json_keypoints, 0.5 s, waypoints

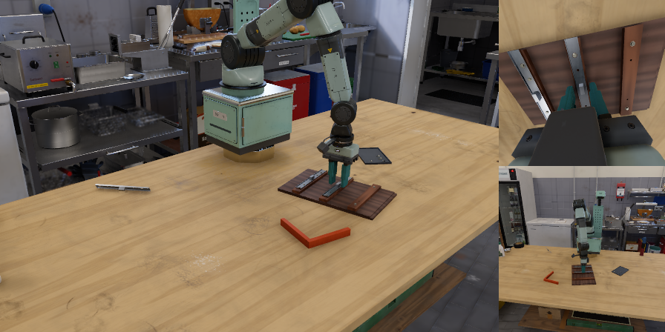R 425 -8 40, 0 0 -100, 98 22 0, 30. Camera 1220 -1065 647, -69 60 -40, 66 75 0
{"arm": {"points": [424.4, -8.7, 159.9, 400.5, -13.7, 39.8, 449.0, -2.8, 40.0]}}

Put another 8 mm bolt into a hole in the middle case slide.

{"arm": {"points": [414.6, 25.6, 197.7, 396.9, 16.4, 77.2, 436.9, 36.5, 78.1]}}
